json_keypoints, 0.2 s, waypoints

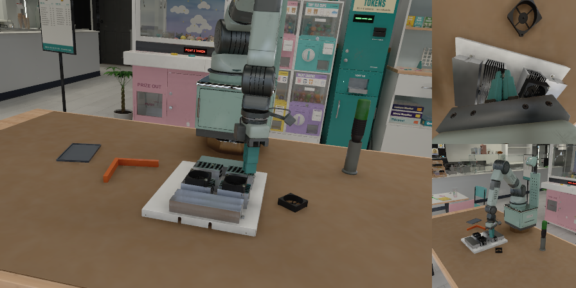R 376 94 81, 0 0 -100, 91 42 1, 6. Camera 1210 152 428, -93 -17 -33, -20 98 7
{"arm": {"points": [375.9, 93.8, 201.0, 364.4, 88.9, 80.9, 388.2, 99.9, 81.1]}}

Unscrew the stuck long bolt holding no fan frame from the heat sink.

{"arm": {"points": [376.0, 93.9, 201.0, 358.2, 84.8, 80.9, 394.6, 104.0, 81.1]}}
